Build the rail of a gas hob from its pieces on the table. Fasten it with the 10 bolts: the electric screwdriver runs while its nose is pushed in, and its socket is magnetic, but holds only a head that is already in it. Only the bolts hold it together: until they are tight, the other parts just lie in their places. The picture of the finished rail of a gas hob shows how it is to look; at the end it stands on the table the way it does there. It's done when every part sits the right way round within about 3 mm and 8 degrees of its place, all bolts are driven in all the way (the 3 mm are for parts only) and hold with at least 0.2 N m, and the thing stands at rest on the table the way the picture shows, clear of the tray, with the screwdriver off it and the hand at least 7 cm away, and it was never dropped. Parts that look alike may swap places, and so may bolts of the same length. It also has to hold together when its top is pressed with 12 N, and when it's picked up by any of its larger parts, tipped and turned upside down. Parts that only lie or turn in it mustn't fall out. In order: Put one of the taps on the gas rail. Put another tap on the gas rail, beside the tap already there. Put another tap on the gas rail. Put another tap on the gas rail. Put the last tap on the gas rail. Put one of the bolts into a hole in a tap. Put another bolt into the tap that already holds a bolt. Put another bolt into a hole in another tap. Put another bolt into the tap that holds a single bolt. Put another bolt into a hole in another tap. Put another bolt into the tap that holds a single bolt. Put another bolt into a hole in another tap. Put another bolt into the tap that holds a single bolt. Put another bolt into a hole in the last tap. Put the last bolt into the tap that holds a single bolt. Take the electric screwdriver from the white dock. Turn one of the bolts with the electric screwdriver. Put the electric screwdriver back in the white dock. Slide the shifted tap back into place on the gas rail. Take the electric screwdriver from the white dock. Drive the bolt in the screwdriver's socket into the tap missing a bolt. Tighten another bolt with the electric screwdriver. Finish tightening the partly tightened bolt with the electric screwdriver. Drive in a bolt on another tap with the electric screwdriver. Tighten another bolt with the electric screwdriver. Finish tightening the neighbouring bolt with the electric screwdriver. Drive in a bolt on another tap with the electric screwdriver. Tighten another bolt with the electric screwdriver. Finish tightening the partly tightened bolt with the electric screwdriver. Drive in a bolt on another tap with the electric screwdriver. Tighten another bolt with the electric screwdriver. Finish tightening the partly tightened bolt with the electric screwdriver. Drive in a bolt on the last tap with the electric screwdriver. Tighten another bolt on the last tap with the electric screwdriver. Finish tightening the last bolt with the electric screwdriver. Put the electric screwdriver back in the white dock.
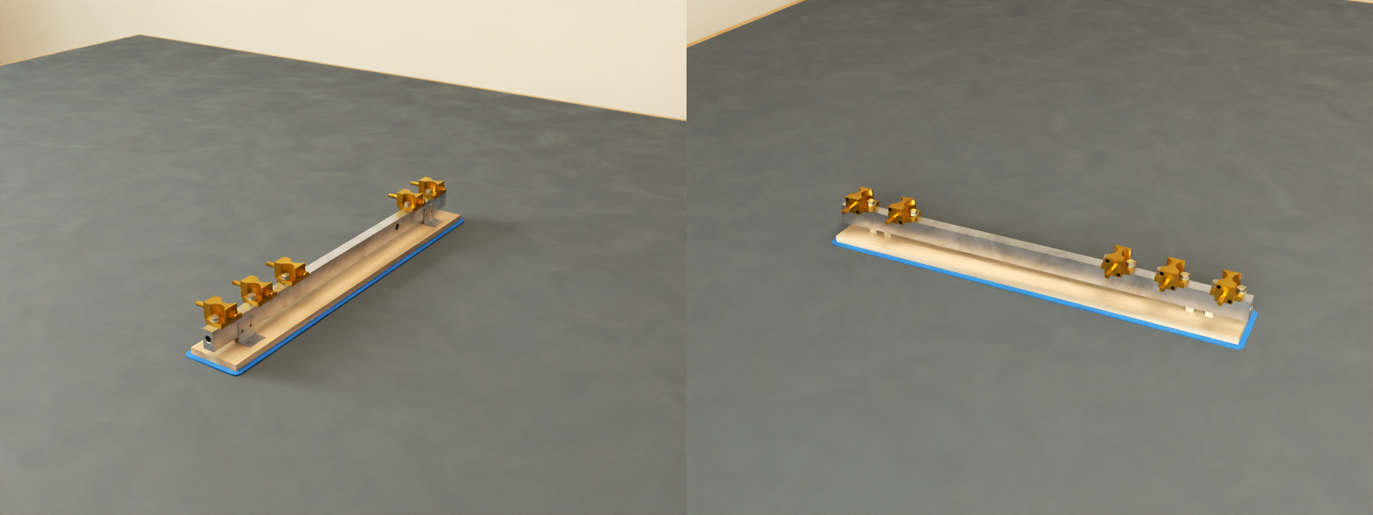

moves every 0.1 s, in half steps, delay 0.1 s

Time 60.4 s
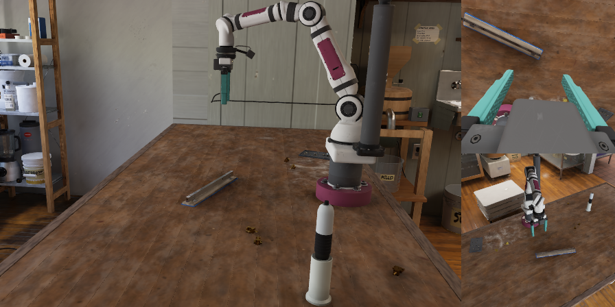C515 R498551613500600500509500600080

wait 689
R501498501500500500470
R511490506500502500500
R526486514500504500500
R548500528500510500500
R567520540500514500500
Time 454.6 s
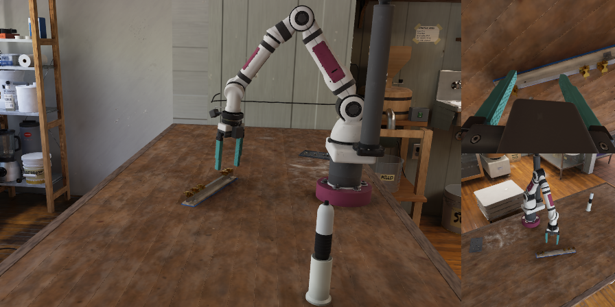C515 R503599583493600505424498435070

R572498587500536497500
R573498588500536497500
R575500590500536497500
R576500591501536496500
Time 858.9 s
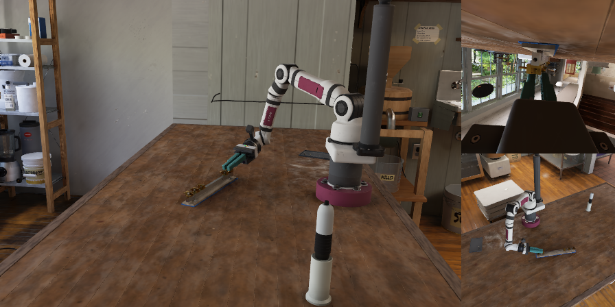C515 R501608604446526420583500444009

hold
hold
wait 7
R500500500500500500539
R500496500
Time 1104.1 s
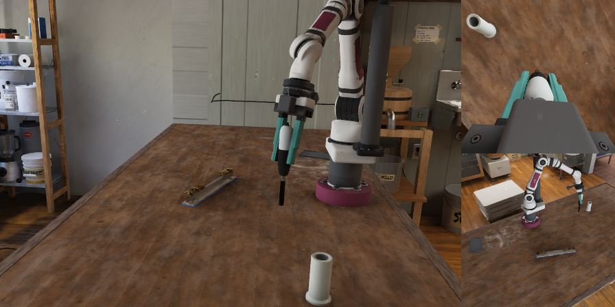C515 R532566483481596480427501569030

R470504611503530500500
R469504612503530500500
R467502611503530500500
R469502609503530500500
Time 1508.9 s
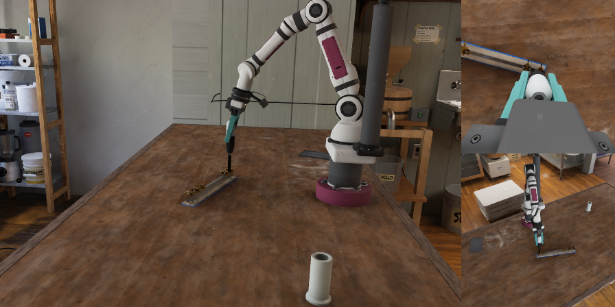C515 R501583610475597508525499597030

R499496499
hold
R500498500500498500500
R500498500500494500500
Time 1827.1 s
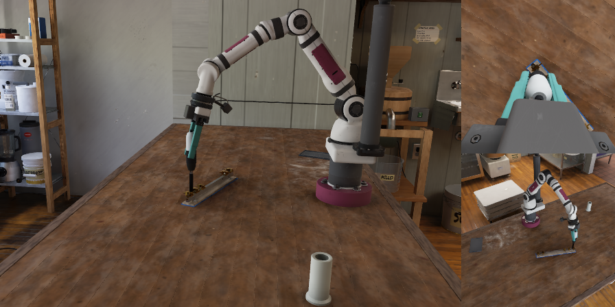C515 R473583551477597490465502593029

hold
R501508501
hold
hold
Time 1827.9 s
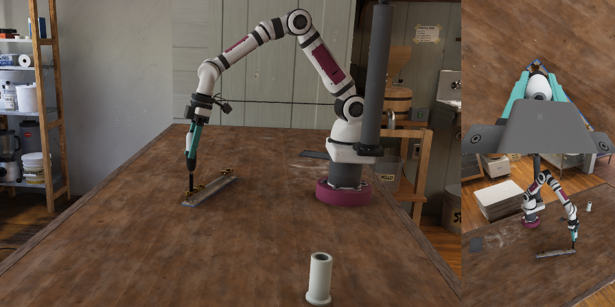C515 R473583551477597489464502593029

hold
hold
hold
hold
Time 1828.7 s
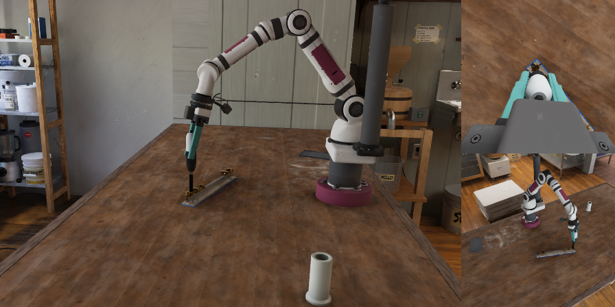C515 R473583551478597489464502593029

hold
hold
hold
hold
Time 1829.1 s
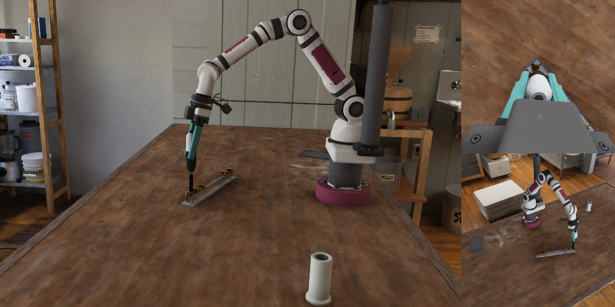C515 R473583551478597489464502593029

hold
hold
R501506501
R500508500
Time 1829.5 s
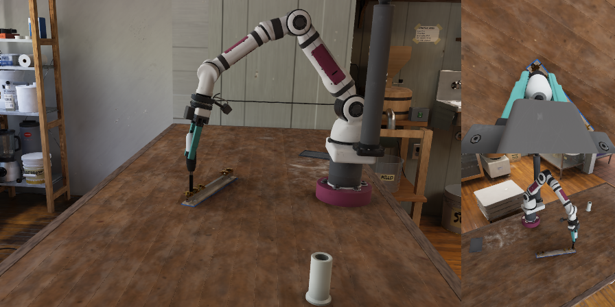C515 R473583551478597489464502593029

hold
hold
hold
hold
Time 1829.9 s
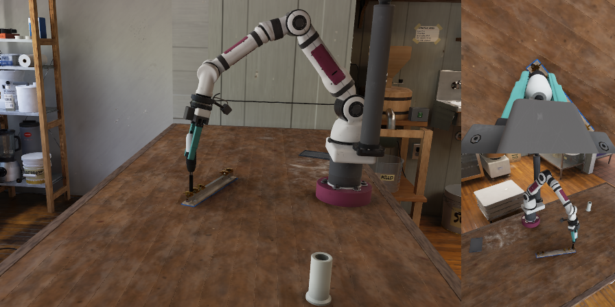C515 R473584551478597489464502593029

R501506501
hold
hold
R500508500
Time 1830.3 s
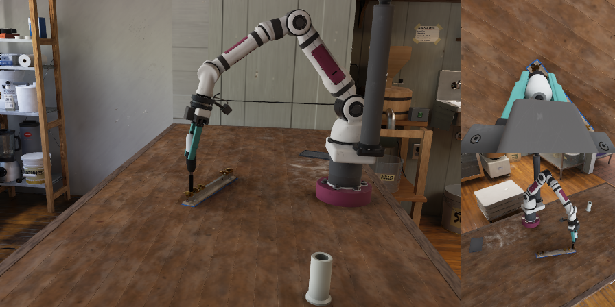C515 R473584551477597489464502593029

hold
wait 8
R501508501
hold
hold
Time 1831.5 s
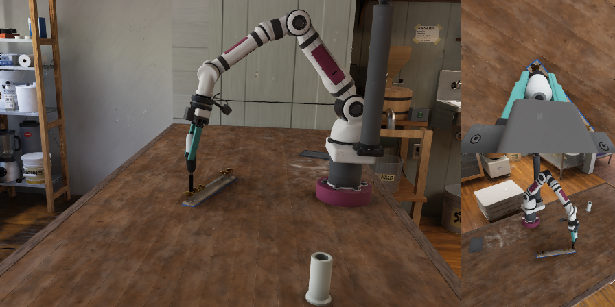C515 R473584551477597489464502593029

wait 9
R500504500
R501498501
R501498501
hold
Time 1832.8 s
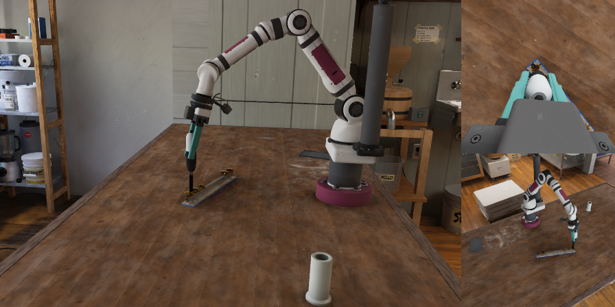C515 R473583551477597489464502593029

R500502500501498499500
R500502500500494500500
R500500500500494500500
R501496499
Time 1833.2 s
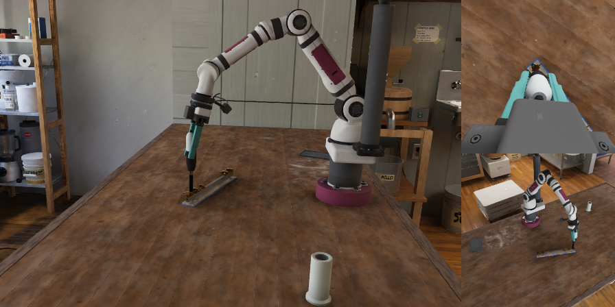C515 R473583551478597488462502592029

R501492501
R501486501
R501488501
R500494500
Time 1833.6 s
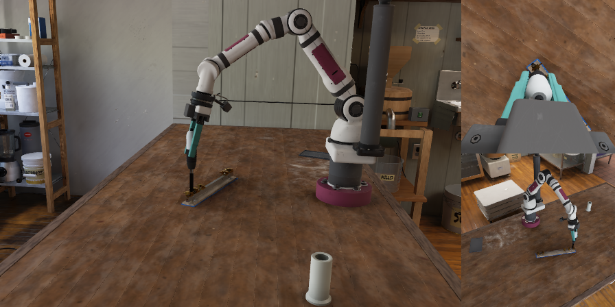C515 R473581551478597488462502592029

hold
hold
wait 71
R499494499
R499484493501500501500
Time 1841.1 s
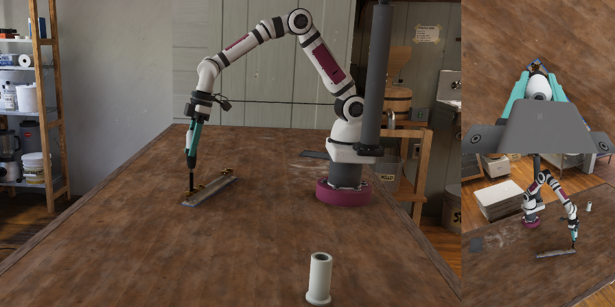C515 R473581551478597488462502592029

R496482487504502501500
R493490479504504501500
R493500479503504503500
R494506483503504503500
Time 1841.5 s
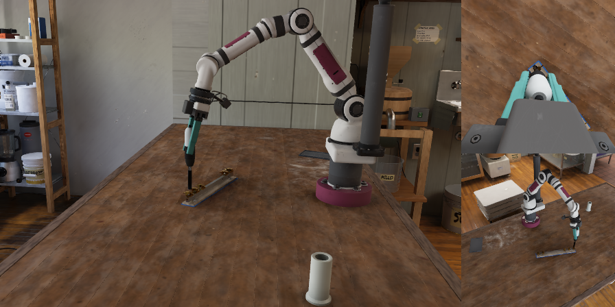C515 R472579548477597491463499593029

R497506492
hold
hold
hold
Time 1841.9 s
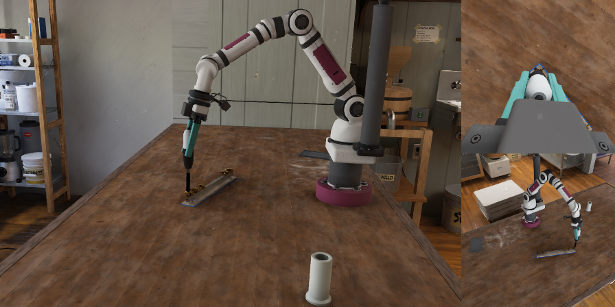C515 R471580546476597493465498593029

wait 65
R501502499
R501504499
R501504499
R501504499
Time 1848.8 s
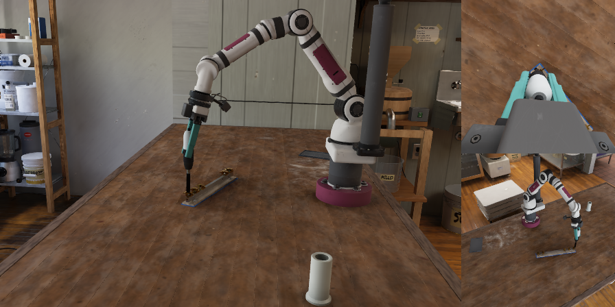C515 R471581546476597493465498593029

R501506499
hold
R501504501
R503504500
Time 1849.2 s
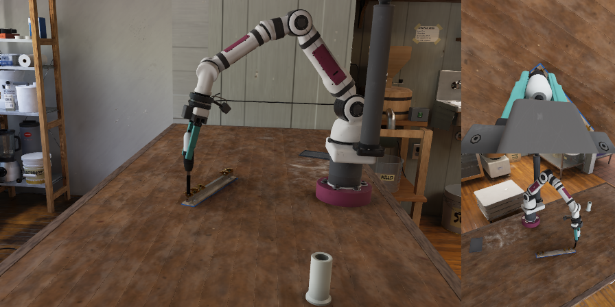C515 R472582546476597493465498593029

R501506499
R501504499
hold
hold
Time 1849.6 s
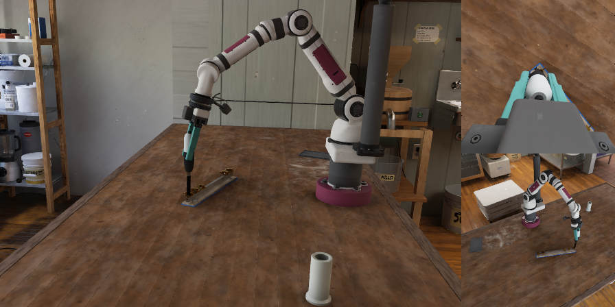C515 R472582546476597493464498593029

hold
hold
hold
hold
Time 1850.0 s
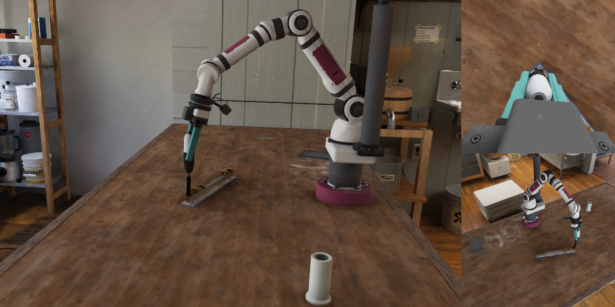C515 R472583546476597493464498593029

hold
hold
hold
hold
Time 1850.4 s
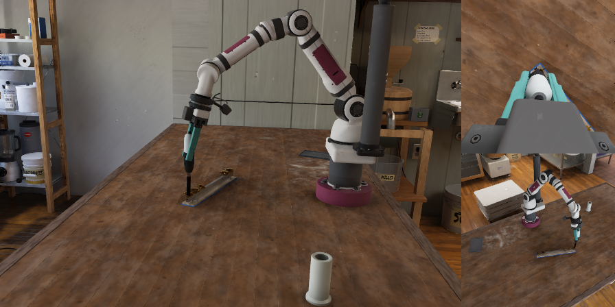C515 R472583546476597493465498593029

hold
hold
hold
hold
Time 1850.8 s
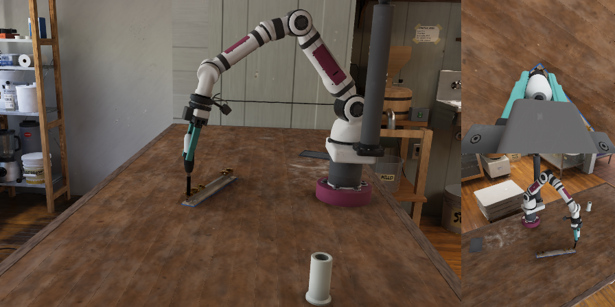C515 R472583546476597493465498593029

hold
R501504499
R501506499
hold
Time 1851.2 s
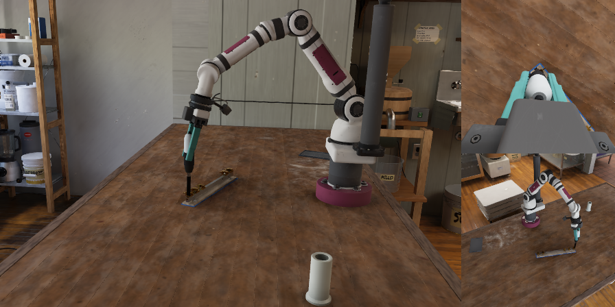C515 R472583546475597493465497593029

hold
R500506500
hold
hold
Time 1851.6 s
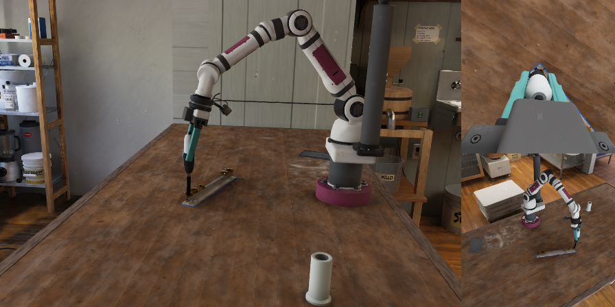C515 R472583546476597493464498593029

R501506499
hold
R501506499
hold
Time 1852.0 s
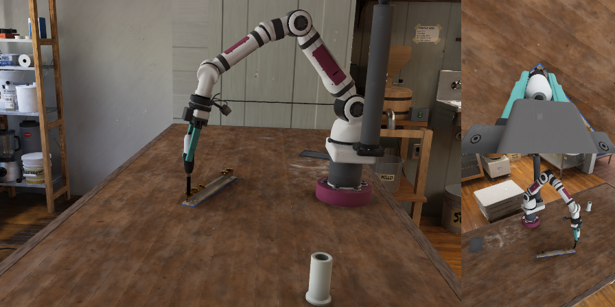C515 R472583546476597493464498593029

R500506500
hold
hold
R501508499
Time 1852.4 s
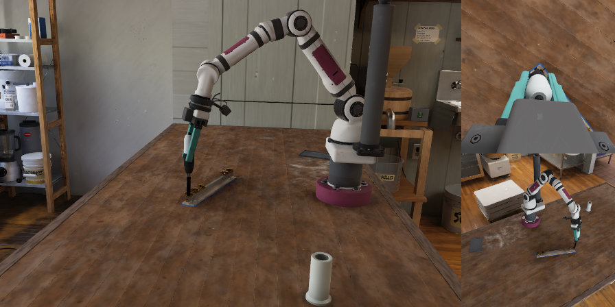C515 R472583546476597493463498593029

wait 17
R501508499
hold
hold
R500506500
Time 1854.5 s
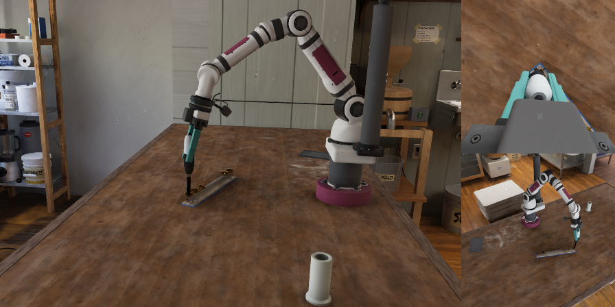C515 R472584546475597493465497593029

hold
hold
hold
hold
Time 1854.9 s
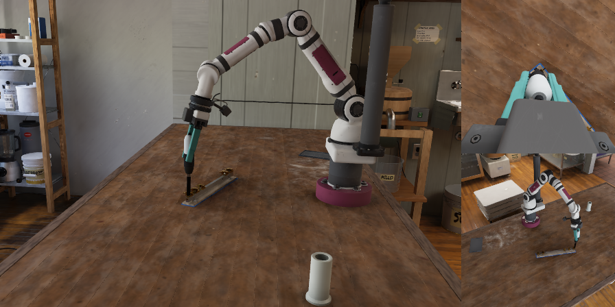C515 R472584546476597493465498593029

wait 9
R501504499
R500500500
R500500500
R500500500
hold
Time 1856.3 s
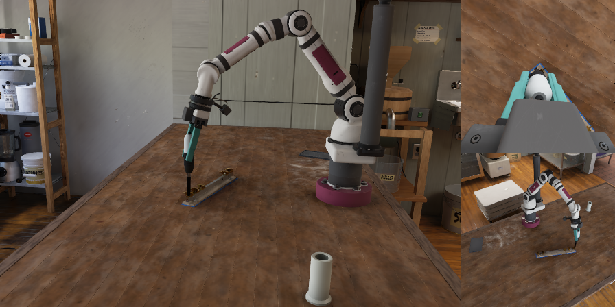C515 R472583546476597493464498593029

R500502500500496500500
R501500499499492499500
R501498499
R501492499
